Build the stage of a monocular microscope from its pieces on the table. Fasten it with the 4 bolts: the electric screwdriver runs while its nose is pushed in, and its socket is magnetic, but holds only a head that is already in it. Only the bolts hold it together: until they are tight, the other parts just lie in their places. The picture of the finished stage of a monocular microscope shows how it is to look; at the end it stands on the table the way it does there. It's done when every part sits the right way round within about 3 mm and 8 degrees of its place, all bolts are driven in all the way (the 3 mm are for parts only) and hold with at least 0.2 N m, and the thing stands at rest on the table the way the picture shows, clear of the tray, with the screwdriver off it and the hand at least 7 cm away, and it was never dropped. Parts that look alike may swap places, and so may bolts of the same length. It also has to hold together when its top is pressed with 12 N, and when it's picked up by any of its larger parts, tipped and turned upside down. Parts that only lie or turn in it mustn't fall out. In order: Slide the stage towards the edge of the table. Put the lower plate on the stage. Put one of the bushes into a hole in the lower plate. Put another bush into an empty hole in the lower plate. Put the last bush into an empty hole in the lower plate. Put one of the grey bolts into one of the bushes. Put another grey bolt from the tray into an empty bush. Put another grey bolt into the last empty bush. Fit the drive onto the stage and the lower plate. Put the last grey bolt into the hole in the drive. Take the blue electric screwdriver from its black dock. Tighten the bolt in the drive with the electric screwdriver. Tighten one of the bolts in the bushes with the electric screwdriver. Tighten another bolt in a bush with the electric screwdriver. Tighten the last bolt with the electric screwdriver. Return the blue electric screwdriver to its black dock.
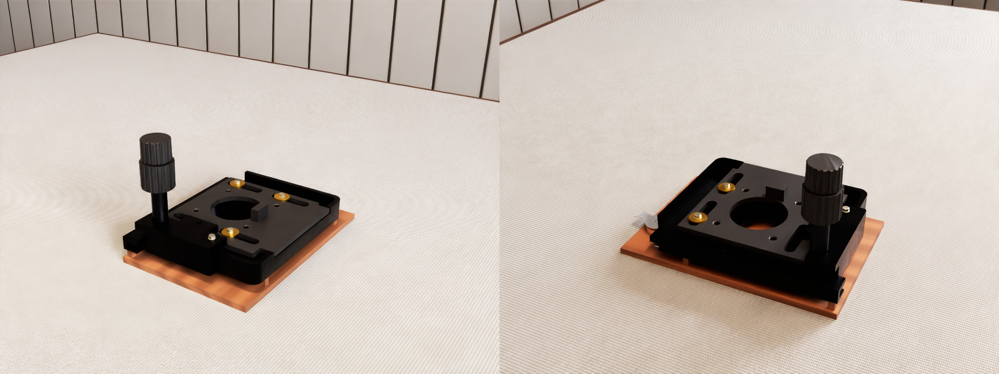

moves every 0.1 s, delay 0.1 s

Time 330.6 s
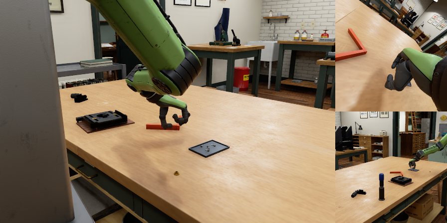C517 R522591466513599501595487529012t518527607i518566608m506544574r490540566e516529384

R493498503500498501500 B454503442
R486496508500497502500 B463502453
R482496512499496502500 B473501466
R477495516499495504500 B484501482
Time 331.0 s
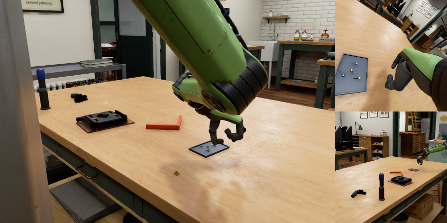C517 R550590435511599500598489516012t518527607i518566608m506544574r490540566e530529359

R474495519499494504500
R475496518500494504500
R482497514500495503500
R491498506
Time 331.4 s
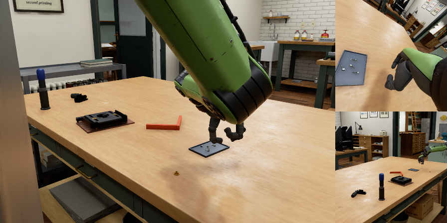C517 R542588439505600500597495523012t518527607i518566608m506544574r490540566e527531360

R497499501500499501500
hold
hold
hold
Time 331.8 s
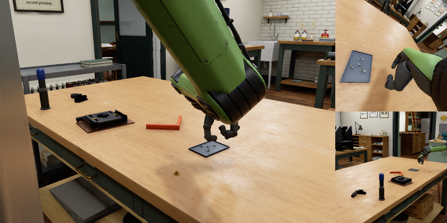C517 R541588439504600500597496524012t518527607i518566608m506544574r490540566e526531360

R499500500
hold
hold
hold
